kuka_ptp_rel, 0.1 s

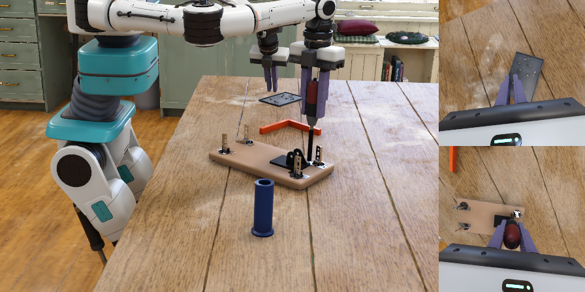R joints 89 29 -84 66 -93 94 -18, 584 -214 164, 1 0 -100, 82 -58 0, 33. L joints 88 56 -110 99 -116 82 -54, 478 414 46, 10 41 -91, 97 -24 0, 9. Torso joints 342. Base. Camera 485 -1640 619, -9 93 -36, 100 10 1

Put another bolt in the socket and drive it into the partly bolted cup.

R: PTP_REL {A1 -0.13, A2 -0.05, A3 -0.04, A4 -0.11, A5 -0.06, A6 -0.14, A7 -0.06}
R: GRIP(0.0)
L: GRIP(9.7)
